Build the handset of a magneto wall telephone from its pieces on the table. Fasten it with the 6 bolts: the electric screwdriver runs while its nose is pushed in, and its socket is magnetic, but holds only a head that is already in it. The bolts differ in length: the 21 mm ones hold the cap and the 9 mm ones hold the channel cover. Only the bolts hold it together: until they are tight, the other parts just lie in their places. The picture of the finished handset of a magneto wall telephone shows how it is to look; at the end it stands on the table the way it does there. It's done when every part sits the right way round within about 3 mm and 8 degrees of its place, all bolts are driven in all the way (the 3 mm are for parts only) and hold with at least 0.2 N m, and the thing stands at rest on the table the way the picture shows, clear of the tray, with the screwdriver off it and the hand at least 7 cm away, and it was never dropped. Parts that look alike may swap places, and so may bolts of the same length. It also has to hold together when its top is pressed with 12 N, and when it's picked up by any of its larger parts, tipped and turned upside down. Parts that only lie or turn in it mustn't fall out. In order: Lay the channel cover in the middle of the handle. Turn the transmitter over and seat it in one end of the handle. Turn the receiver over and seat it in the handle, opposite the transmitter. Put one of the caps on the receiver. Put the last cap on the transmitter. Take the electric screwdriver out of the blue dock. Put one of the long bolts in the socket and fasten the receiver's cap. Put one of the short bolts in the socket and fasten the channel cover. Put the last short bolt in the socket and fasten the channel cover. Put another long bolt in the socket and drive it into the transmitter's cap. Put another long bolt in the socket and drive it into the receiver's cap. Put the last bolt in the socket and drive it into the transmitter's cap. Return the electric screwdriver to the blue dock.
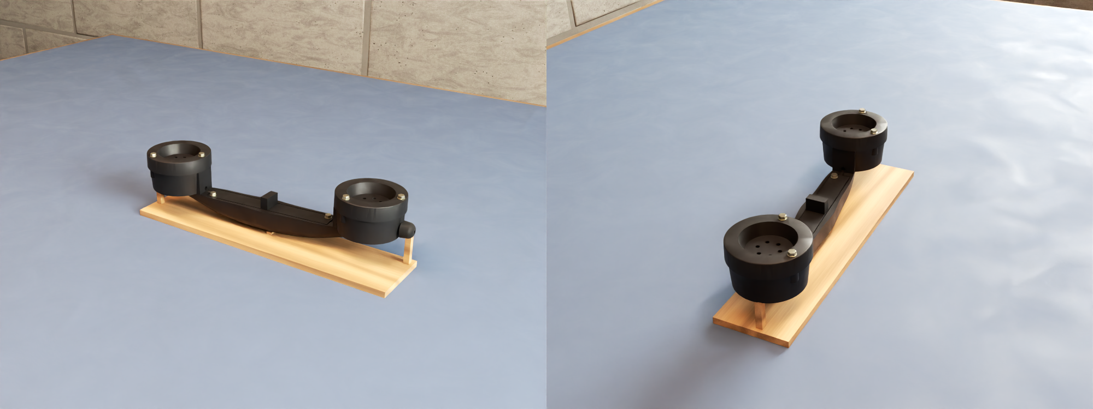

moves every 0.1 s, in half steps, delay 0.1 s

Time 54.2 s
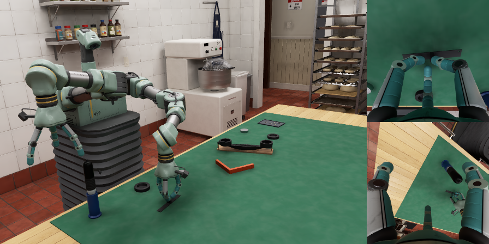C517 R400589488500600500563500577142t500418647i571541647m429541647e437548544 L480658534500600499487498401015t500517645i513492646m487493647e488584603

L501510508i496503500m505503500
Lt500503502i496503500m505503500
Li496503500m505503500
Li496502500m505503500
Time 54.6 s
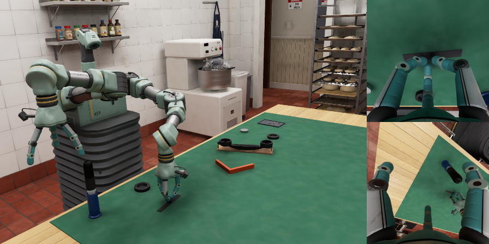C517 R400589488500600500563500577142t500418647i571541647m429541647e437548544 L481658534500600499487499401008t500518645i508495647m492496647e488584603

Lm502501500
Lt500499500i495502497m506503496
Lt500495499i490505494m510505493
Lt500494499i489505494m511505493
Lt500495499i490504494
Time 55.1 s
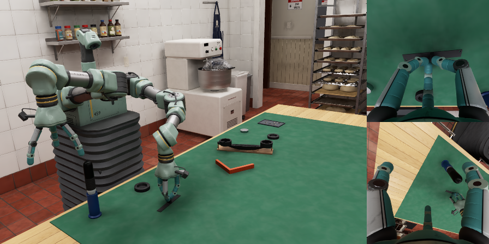C517 R400589488500600500563500577142t500418647i571541647m429541647e437548544 L480658534499600499487498401004t500517645i507498646m495499646e488584603

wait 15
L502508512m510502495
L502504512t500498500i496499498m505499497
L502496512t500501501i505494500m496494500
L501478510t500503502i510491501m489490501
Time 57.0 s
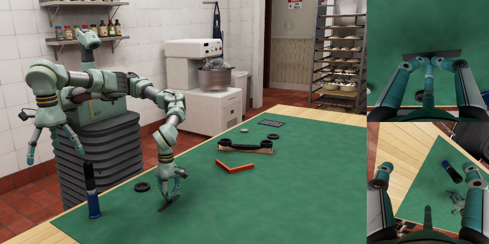C517 R400589488500600500563500577142t500418647i571541647m429541647e437548544 L480658534500600498486498401003t500516645i506500645m494500646e488584603

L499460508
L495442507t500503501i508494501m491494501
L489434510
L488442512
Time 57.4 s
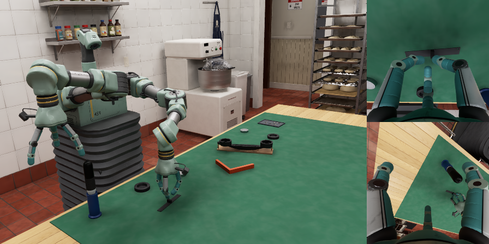C517 R400589488500600500563500578142t500418647i571541647m429541647e437548545 L481654534500600500487500401020t500519647i515491646m485491646e489580604

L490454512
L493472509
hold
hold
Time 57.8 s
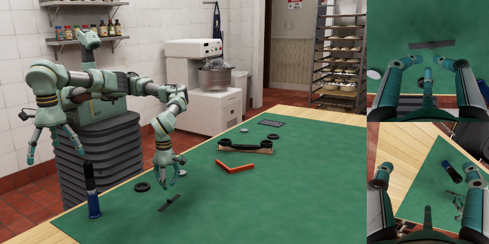C517 R400589488500600500563500577142t500418647i571541647m429541647e437548544 L479646536500600500487500401025t500521647i517490646m483490647e491575605

hold
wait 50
L500498502
L501512496
L504530487
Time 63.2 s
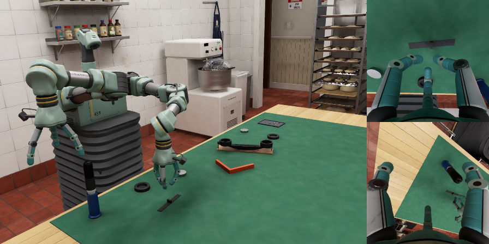C517 R400589488500600500563500577142t500418647i571541647m429541647e437548544 L479645536500600500487500401025t500521647i517490646m483490647e491575605

L507550481
L509562480500502500500
L508560487
L503550493
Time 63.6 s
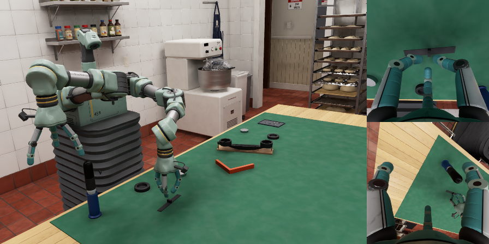C517 R400589488500600500563500577142t500418647i571541647m429541647e437548544 L480654532499600500487500401025t500521647i517490646m483490647e487579602

L502530500
hold
L499502504
hold
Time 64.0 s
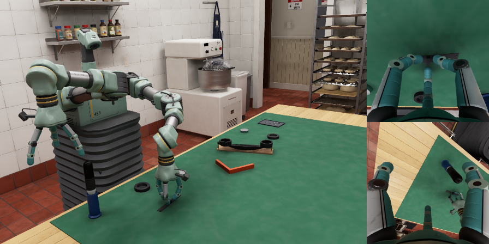C517 R400589488500600500563500577142t500418647i571541647m429541647e437548544 L481659532499600500486500401025t500521647i517490646m483490647e484584600

L499498504
hold
Lt500497500i499501500m502501500
Lt500494500i496502500m504502500
hold
Lt500494500i496502500m504503500
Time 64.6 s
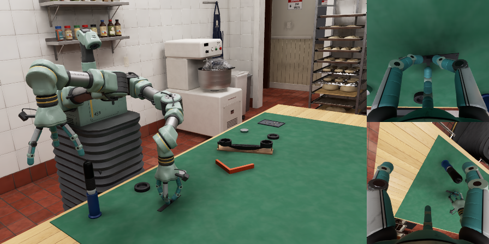C517 R400589488500600500563500577142t500418647i571541647m429541647e437548544 L481660532499600500486500401022t500518647i516490646m484491647e485584600

Lt500494500i496503500m504503500
Lt500494500i496503500m504503500
Lt500494500i496503500m505502500
Lt500499500i500501500m505502500
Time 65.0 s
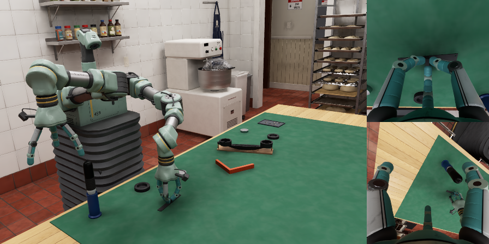C517 R400589488500600500563500577142t500418647i571541647m429541647e437548544 L481660532499600500486500401010t500511647i512493647m488494647e485584600

Lt500496498i496502498m504502498
Lt500493496i492505495m507504495
Lt500491495i489507494m509506494
Lm509505494
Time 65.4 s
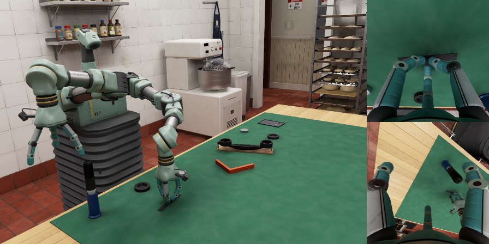C517 R400589488500600500563500577142t500418647i571541647m429541647e437548544 L481660532499600500486500401007t500510647i512493647m490494647e485584600

Lm508505495
hold
hold
hold
hold
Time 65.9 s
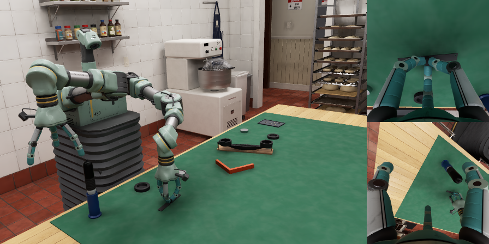C517 R400589488500600500563500577142t500418647i571541647m429541647e437548544 L481660532499600500486500401006t500509647i511493646m491495646e485584600

hold
hold
hold
hold
Li490507494
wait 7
Lm508504496
hold
hold
hold
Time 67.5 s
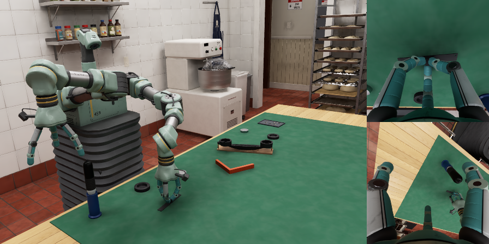C517 R400589488500600500563500577142t500418647i571541647m429541647e437548544 L481660532499600500486500401006t500509647i511493646m491495646e485584600

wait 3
Lt501493496
Lt501493496
Lt501493496
Lt501493496
Lm507505496
Lt501493497
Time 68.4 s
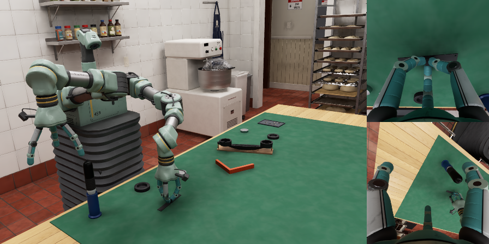C517 R400589488500600500563500577142t500418647i571541647m429541647e437548544 L481660532499600500486500401006t500509646i511493646m491495646e485584600

Lt501492497
Lm508504496
Lt501492496
Lt501492496
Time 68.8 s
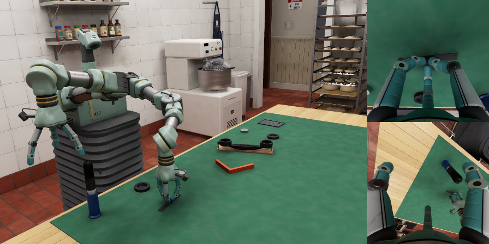C517 R400589488500600500563500577142t500418647i571541647m429541647e437548544 L481660532499600500486500401006t500509647i511493646m491495646e485584600

Lt501492496i490508494
Lt501493496
L499486504t501493496i491507494m507504496
L500464502t501492496
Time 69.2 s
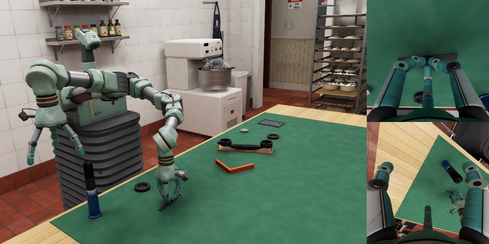C517 R400589488500600500563500577142t500418647i571541647m429541647e437548544 L481660532499600500486500401006t500509647i511493646m491495646e485584600

L505436505t501492496i490507494
L510410511500496500500t501492496
L522400529500490500500t501492496
L538402551500478500500t501492496e556446549
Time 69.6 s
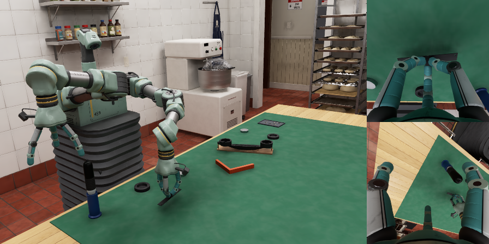C517 R400589488500600500563500577142t500418647i571541647m429541647e437548544 L481652532499600500487500401006t500509647i511494646m491495646e486579601

L553420575500468500500t501492496
L564442592500458500500t501492496
L571460601500456502500t501492496
L575470602500454502500t501492496
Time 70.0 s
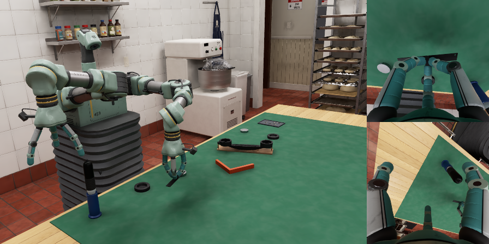C517 R400589488500600500563500577142t500418647i571541647m429541647e437548545 L489638542500600500502500400006t500509647i511494646m491495646e497570612

L578476604500454502500t501492496
L578480604502452500500t501492496
L575484602502452500500t501492496
L573486599502454500500t501492496
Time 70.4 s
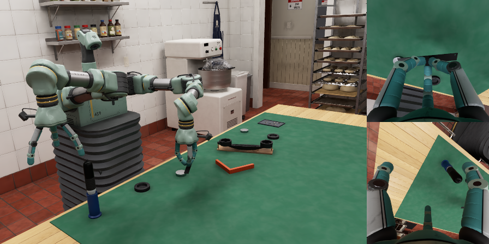C517 R400589488500600500563500577142t500418647i571541647m429541647e437548544 L502633559499600499529500404006t500509647i511494646m491495646e509568629

L573492599500454500500t501492496
L575500600500454500500t501492496i490508494
L577504602500454500500t501492496
L580504604500454500500t501492496
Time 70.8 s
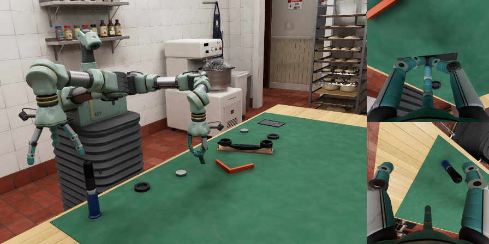C517 R400589488500600500563500577142t500418647i571541647m429541647e437548544 L515632575500600499554500416006t500509647i511494646m491495646e516567646

L582500605502454500500t501492496m506504496
L582498607502454500500t501492496
L580498608502454500500t501492496m506504497
L580496606500454500500t501492496
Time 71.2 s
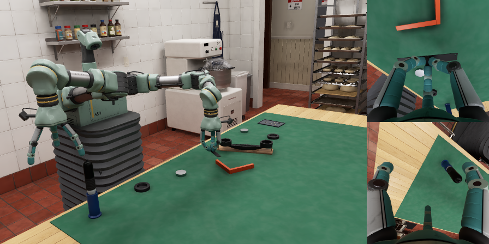C517 R400589488500600500563500577142t500418647i571541647m429541647e437548544 L529633592499600499574500433006t500509647i511494646m491495646e519568662

L580496604500454500500t501492496
L579498602500454500500t501492496
L577500600502454500500t501492496
L577502602502452500500t501492496
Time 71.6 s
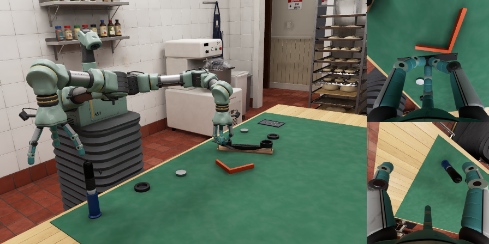C517 R400589488500600500563500577142t500418647i571541647m429541647e437548544 L543633610499600499589500455006t500509647i511494646m491495646e519569677

L577502602502452498500t501492496
L577504602500452498500t501492496
L577510600500454498500t501492496
L577518598500454500500t501492496
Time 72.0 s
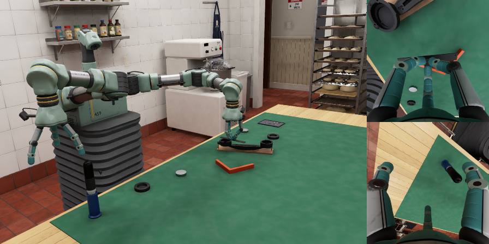C517 R400589488500600500563500577142t500418647i571541647m429541647e437548544 L556634626499600500598500481006t500509647i511494646m491495646e518569686

L572520591500458500500t501492496
L565520584502460500500t501492496
L552514569502468498500t501492496m506503497
L542510555502474498500t501492496
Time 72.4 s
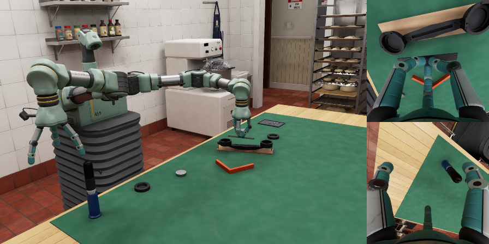C517 R400589488500600500563500577142t500418647i571541647m429541647e437548544 L569638642499600499600501507006t500509647i511494646m491495646e518572691

L528506538500482498500t501492496
Lt501492496i491508494
L503500508t501492496
Lt501492496
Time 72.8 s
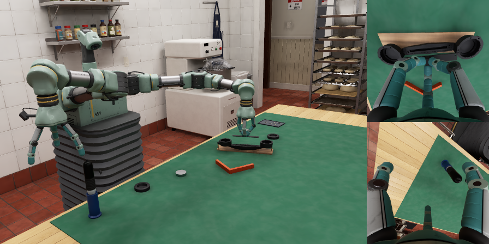C517 R400589488500600500563500577142t500418647i571541647m429541647e437548544 L576640650499600499598501519006t500509647i511494646m491495646e518573691

Lt501492496
Lt501492496
Lt501492496
Lt501492496
Lt501492496
Lt501492496m505504497
Lt501492496
Lt501492496
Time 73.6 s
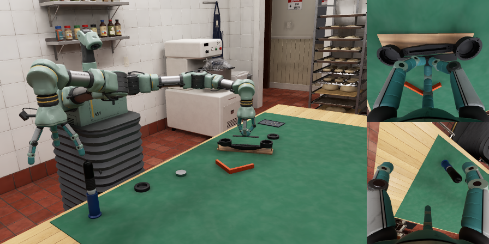C517 R400589488500600500563500577142t500418647i571541647m429541647e437548544 L576640650500600499598500520006t500509647i511494646m491495646e518573691

Lt501492496
Lt501492496
Lt501492496
Lt501492496
Lt501492496
Lt501492496
Lt501492496
Lt501492496
Lt501492496
Lt501492496
Lt501492496
Lt501492496
Lt501492496
Lt501492496
Lt501492496
Lt501492496
Lt501492496
Lt501492496
Lt501492496
Lt501492496
Lt501492496
Lt501492496
Lt501492496
Lt501492496
Lt501492496
Lt501492496
Lt501492496
Lt501492496
Lt501492496
Lt501492496m506503497
Lt501492496
Lt501492496
Lt501492496
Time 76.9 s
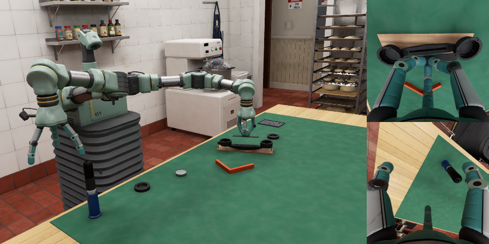C517 R400589488500600500563500577142t500418647i571541647m429541647e437548544 L576640650500600499598500520006t500509647i511494646m491495646e518573691

Lt501492496
Lt501492496
Lt501492496
Lt501492496
Lt501492496
Lt501492496
Lt501492496
Lt501492496
Lt501492496
Lt501492496m505504497
Lt501492496
Lt501492496
Lt501492496
Lt501492496
Lt501492496
Lt501492496
Lt501492496
Lt501492496
Lt501492496
L498506500492500501500t501492496
